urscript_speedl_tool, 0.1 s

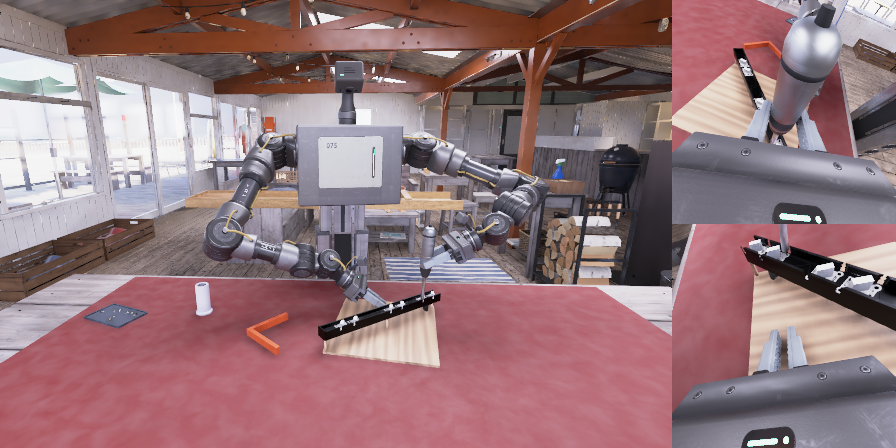R 138 506 1031, 80 58 -12, -14 0 -99, 11. L 253 351 984, -90 44 0, -3 -5 100, 35. Base. Camera 527, 0 24 97, 100 0 0

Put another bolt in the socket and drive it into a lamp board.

speedl(in_tool([0.000, 0.000, 0.000, 0.00, 0.00, 0.00]), a=5) # right
rq_move(230) # right
speedl(in_tool([0.004, -0.008, -0.003, 0.00, 0.00, 0.00]), a=5) # left
rq_move(254) # left
set_base([0.000, 0.000, 0.00])
